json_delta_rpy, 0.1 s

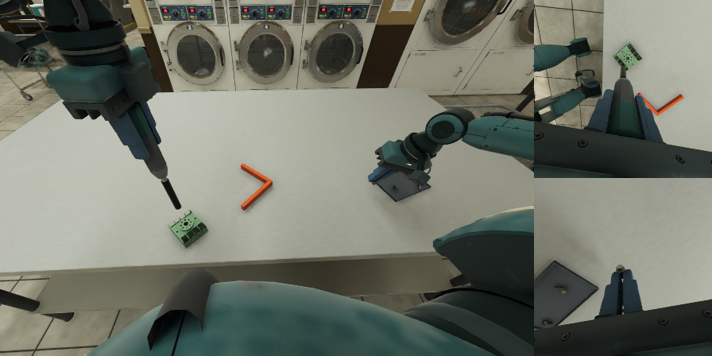R 394 -433 76, 30 18 -94, 32 91 28, 4. L 411 79 294, 0 0 -100, 92 -39 0, 28. Base. Head -17 46. Camera 106 -24 485, 66 -21 -72, -30 -95 0

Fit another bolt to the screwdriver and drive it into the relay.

{"right": {"position": {"x": -0.3, "y": 7.3, "z": 0.0}, "rotation": {"roll": -1.8, "pitch": -2.7, "yaw": 6.2}, "grip": 0.00}, "left": {"grip": 0.00}}
